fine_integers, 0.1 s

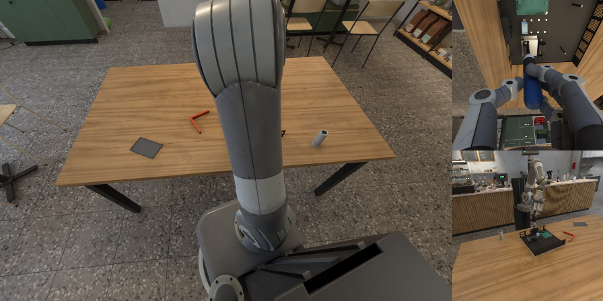R 519 -261 264, 0 -34 -94, 97 -24 9, 25, tips 0 -18 176, 30 5 173, 0 31 180, -30 6 174. Base. Head -22 57. Camera 5 130 781, 51 -20 -84, -37 -93 0
51879,-26052,26445,22542,17379,-3045,2536,0,-1767,17563,3034,526,17295,0,3099,17972,-3034,559,17377,0,0,0,-3830,9932

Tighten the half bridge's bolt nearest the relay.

51794,-26014,26336,22535,17372,-3038,1035,0,56,16765,3034,516,17299,0,-293,16720,-3034,547,17408,-1,-1,0,-3815,9939
